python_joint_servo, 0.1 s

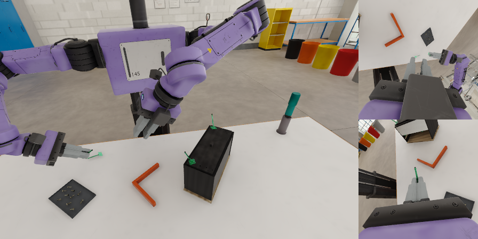R joints 84 99 72 118 -21 -75 130, 341 -290 939, -4 81 -59, 90 -23 -37, 4. L joints 113 16 67 87 -16 -65 65, 458 -93 1061, -23 -54 -81, 3 -84 55, 18. Torso joints 784. Base. Camera 824 -102 1334, -79 25 -56, 33 94 -4
right.servo_j([1.465, 1.734, 1.251, 2.058, -0.371, -1.307, 2.269])
right.gripper.move(0.004)
left.servo_j([1.973, 0.282, 1.168, 1.525, -0.280, -1.140, 1.138])
left.gripper.move(0.018)
torso.move(0.784)
base.move(0.000, 0.000, 0.000)

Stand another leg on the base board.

right.servo_j([1.474, 1.485, 1.228, 1.947, -0.145, -1.271, 2.231])
right.gripper.move(0.000)
left.servo_j([1.942, 0.191, 1.162, 1.483, -0.357, -1.118, 1.123])
torso.move(0.789)
